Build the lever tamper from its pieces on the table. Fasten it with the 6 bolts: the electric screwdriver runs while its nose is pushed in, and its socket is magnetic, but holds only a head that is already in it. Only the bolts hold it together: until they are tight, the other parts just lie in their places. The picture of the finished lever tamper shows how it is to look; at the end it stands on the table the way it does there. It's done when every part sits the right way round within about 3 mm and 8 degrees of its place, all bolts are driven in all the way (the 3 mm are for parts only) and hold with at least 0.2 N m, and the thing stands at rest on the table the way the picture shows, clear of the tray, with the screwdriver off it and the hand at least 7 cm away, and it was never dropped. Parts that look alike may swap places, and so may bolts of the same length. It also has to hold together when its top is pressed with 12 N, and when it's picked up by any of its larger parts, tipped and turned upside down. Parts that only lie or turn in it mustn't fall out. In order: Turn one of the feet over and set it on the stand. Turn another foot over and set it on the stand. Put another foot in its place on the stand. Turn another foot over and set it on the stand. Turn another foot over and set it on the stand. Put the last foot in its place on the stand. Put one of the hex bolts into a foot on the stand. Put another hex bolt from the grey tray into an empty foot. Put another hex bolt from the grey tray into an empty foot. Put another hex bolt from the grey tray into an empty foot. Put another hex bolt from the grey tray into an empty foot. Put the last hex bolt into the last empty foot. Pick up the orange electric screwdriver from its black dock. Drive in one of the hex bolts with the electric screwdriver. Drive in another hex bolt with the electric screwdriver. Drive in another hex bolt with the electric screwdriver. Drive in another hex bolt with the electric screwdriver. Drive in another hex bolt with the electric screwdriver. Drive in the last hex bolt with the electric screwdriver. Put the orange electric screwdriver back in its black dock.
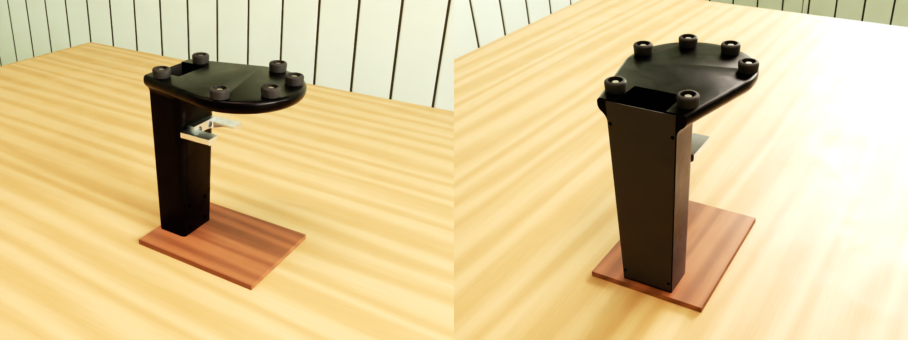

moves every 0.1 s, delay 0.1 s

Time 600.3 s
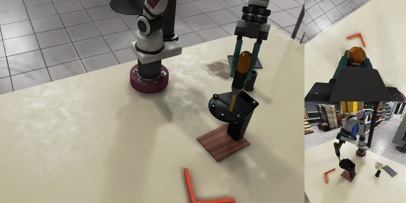C544 R563630411489586450402500522030

R515497498500486499500
R511498498500490500500
R506499499
hold
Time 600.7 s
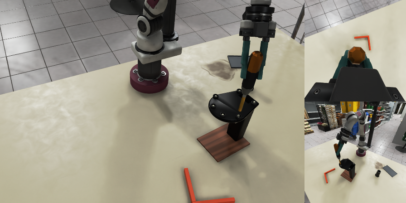C544 R569629410498586450400501504030

hold
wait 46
R499500500
R497502499501500498500
R495505498502500496500
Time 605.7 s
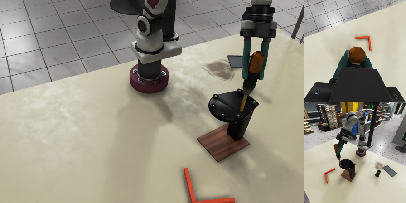C544 R569630410499586450400501503030

R493507497502500495500
R494507497502500495500
R496505498
R499504499
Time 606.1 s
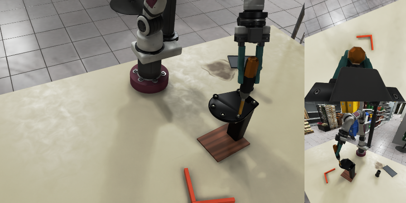C544 R566633409505588452400508503030

R500503500501500500500
R500501501
R500500501
R500500500
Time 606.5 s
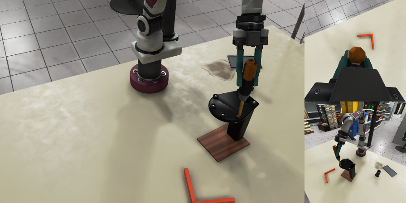C544 R566634409506588453400508503030

R500500500
hold
R500500500
hold
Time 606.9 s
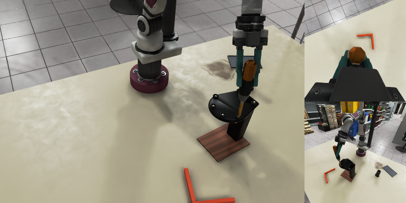C544 R566634409505588453400508503030

hold
R500501500
hold
R500501501
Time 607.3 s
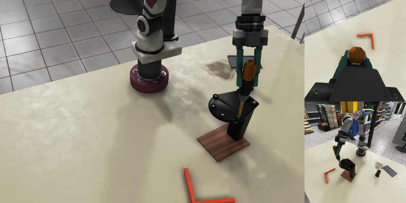C544 R566634409505588453400508503030

hold
hold
hold
hold
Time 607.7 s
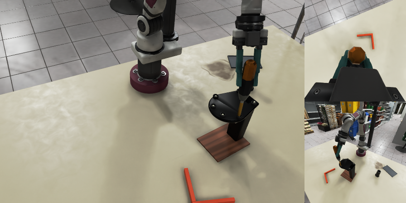C544 R566634409506588453400508503030

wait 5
R500500499500502500500
R500500500500504500500
R500500500500506501500
R500500500500508501500
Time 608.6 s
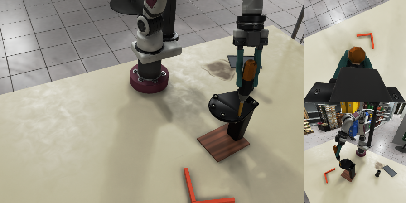C544 R566634409503588453401508507030

R500500500500509500500
R500500499500510500500
R499500499501510500500
R499500500501510500500
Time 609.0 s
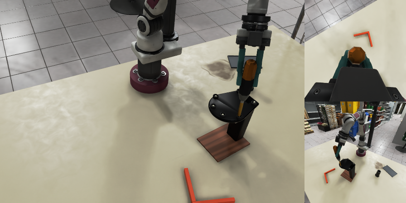C544 R566634409496589454403507521030

R499500500500510500500
R499500500500510500500
R500500500500509501500
R500501500500507501500
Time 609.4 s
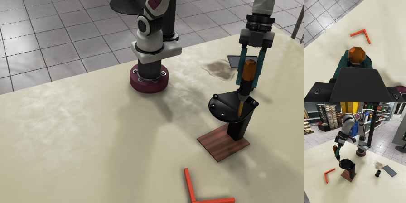C544 R565634409490589456406506534030

R500501500500506500500
R500501500500504500500
R500501500500502500500
hold
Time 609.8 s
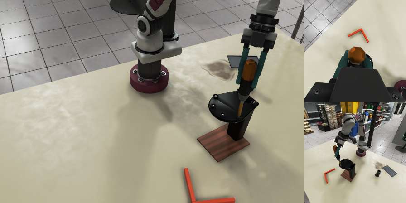C544 R565634409485589458410505543030

hold
hold
hold
hold
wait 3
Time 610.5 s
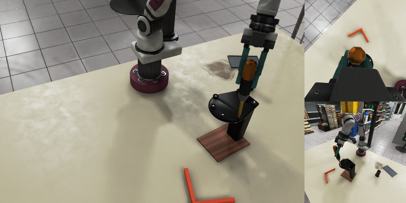C544 R565634409485589458410505543030

R500499500
R501496500
R503491501499500502500
R505488503497500504500
R506489504497500505500
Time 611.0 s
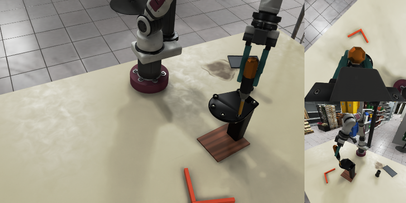C544 R567632410482588456410503543030

R505490503497500504500
R504494502
hold
hold
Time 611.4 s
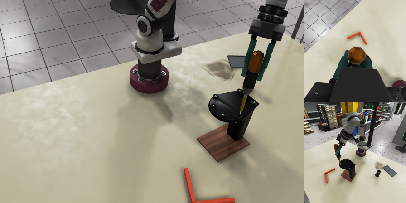C544 R568629411479586454410501543030

hold
hold
hold
hold
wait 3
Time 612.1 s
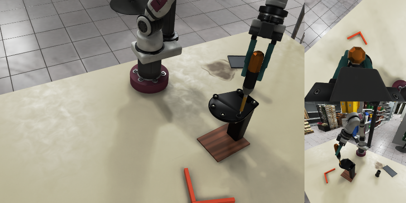C544 R568629411479586454410501543030

hold
hold
hold
hold
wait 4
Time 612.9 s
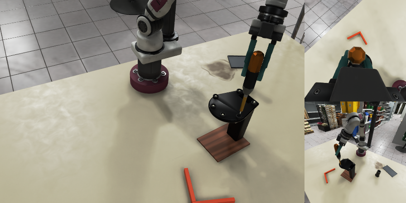C544 R568629411479586454410501543030

hold
hold
hold
hold
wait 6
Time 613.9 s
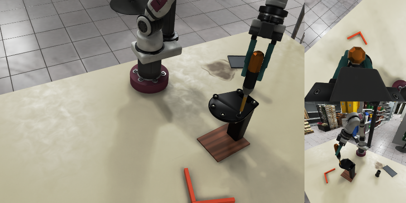C544 R568629411479586454410501543030

hold
hold
hold
hold
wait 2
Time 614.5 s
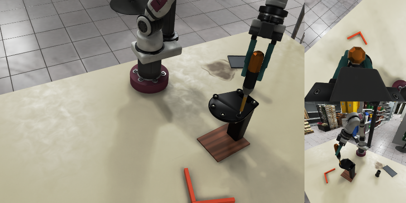C544 R568629411479586454410501543030

hold
hold
hold
hold
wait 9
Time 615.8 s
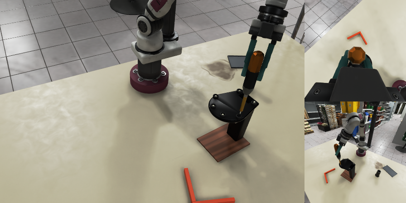C544 R568629411479586454410501543030

hold
hold
hold
hold
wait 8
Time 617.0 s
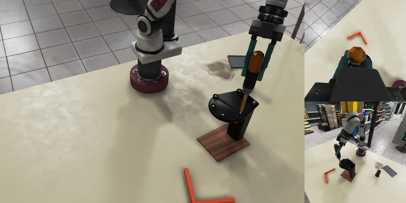C544 R568629411479586454410501543030

hold
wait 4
R499501501
R499505501500500501500
R500507501
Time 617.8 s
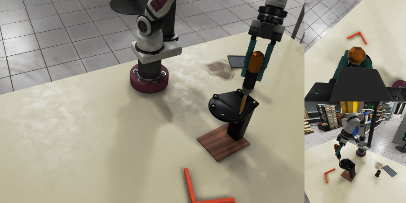C544 R568630411479586454410501543030

R500506500
R500504500
hold
R500500500
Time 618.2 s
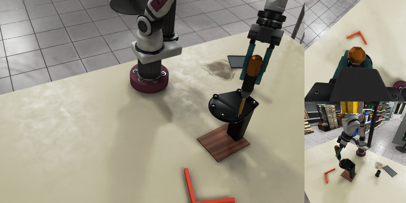C544 R568633411479586454410501543030

hold
R500500500
R500500500
R500500500
R500500500
R500500500
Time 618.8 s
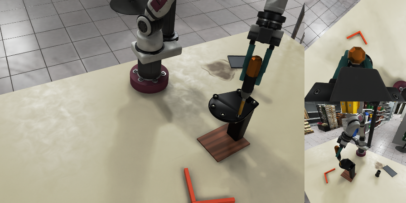C544 R568633411479586454410501543030

R500500500
hold
hold
hold
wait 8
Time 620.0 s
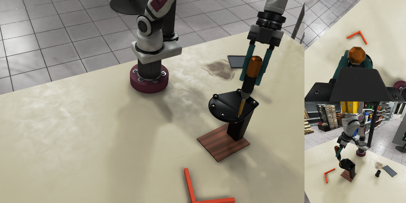C544 R568633411479586454410501543030

hold
hold
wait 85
R500498500
hold
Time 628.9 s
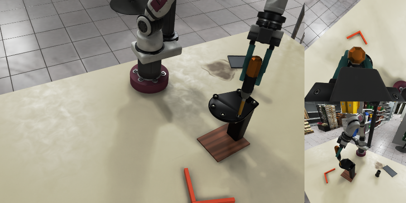C544 R568633411479586454410501543030

R500498501
hold
R501498500
R501499500
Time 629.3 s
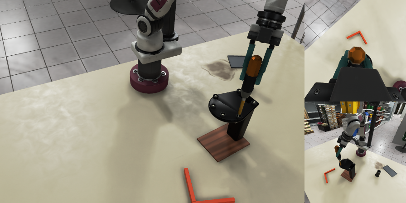C544 R568633411479586454410501543030

hold
R500500500
R501500500
hold
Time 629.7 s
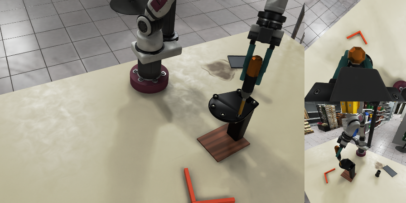C544 R568633411479586454410501543030

R500500501
hold
R500500500
R500500500
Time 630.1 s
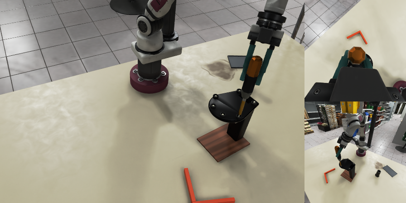C544 R568633411479586454410501543030

hold
hold
hold
hold
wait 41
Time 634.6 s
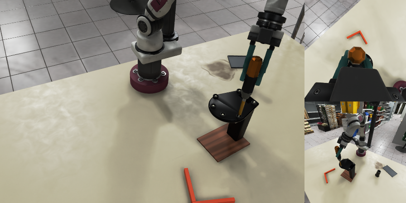C544 R568633411479586454410501543030

hold
hold
hold
hold
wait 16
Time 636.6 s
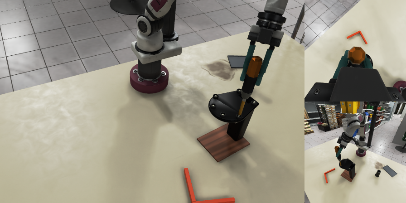C544 R568633411479586454410501543030

hold
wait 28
R500500500
R499500499
R499500499
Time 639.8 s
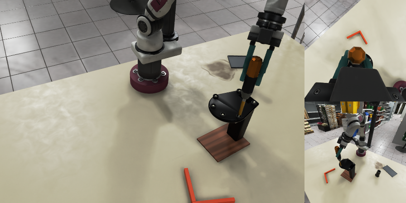C544 R568634411479586454410501543030

hold
R500500500
R500500500
R500501500
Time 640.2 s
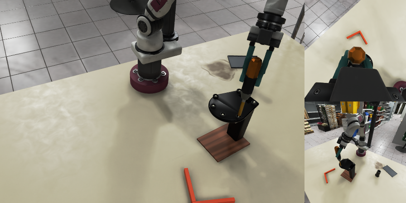C544 R568634410479586454410501543030

hold
R500500500
R500500500
hold
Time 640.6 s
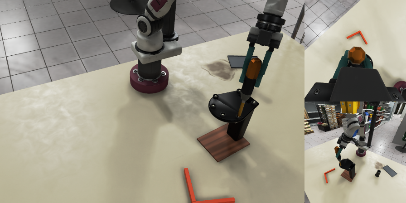C544 R568635410479586454410501543030

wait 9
R501500500
R501501500
R500501499
R500502499
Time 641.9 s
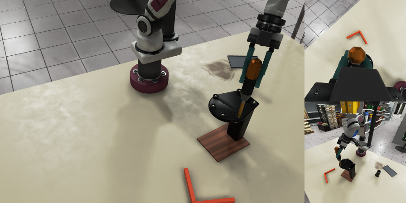C544 R568635410478586454410500543030

hold
R500503500
R500503500
R500504500
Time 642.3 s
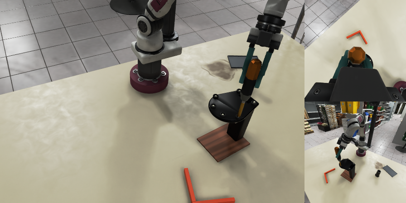C544 R568635410478586454410500543030

R500505500
hold
R500504500
hold
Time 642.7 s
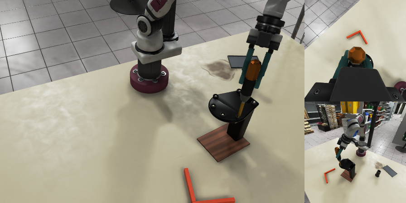C544 R568636410478586454410500543030

hold
hold
hold
hold
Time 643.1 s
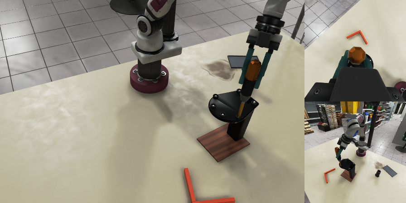C544 R568636411478586454410500543030

hold
hold
hold
hold
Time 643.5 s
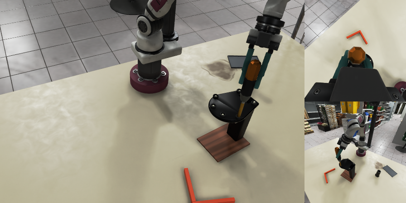C544 R568636411478586454410500543030

hold
hold
R500504499
hold
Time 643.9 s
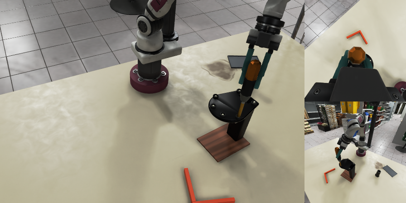C544 R568636411478586454410500543030

hold
hold
R500504500
hold
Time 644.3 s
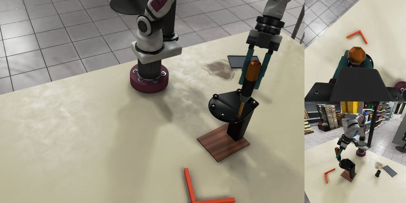C544 R568636410478586454410500543030

hold
R501504500
hold
hold
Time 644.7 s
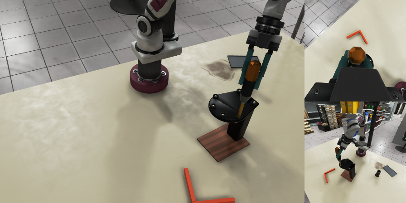C544 R568637411478586454410500543030

hold
hold
R500504500
hold
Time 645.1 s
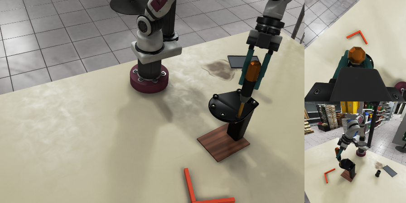C544 R568637411478586454410500543030

hold
R500504500
hold
R500504500
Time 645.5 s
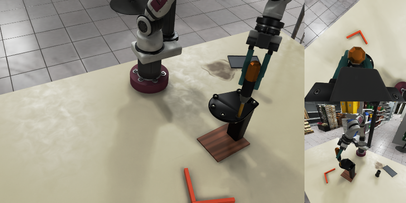C544 R568637411478586454410500543030

hold
R500504500
hold
hold
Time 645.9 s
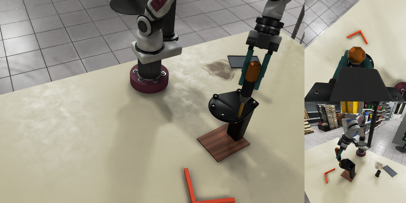C544 R568637411479586454410501543030

hold
hold
hold
hold
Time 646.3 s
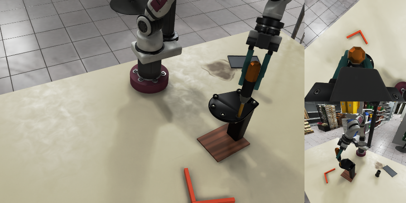C544 R568637411479586454410500543030

hold
hold
hold
hold
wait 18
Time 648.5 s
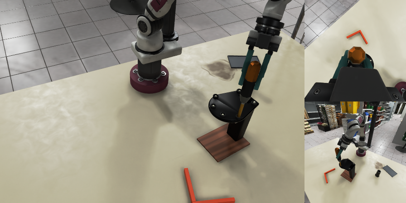C544 R568637411478586454410500543030

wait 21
R500502499
R499499499
R500495499
R500492499
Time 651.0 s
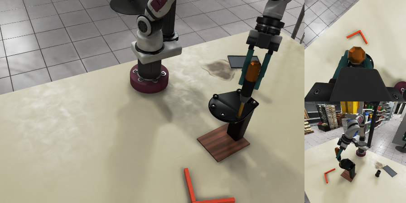C544 R568636410479586454410501543030

R501488501
R503484503499498500500
R508487507500494500500
R516492513500489500500
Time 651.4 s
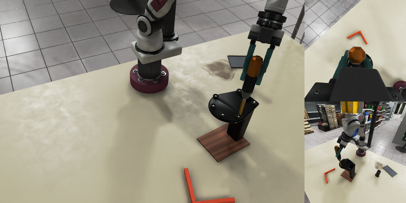C544 R569631411480586453409501541030

R521496518500485500500
R523497520500483500500
R522497521500484499500
R520497520501485499500
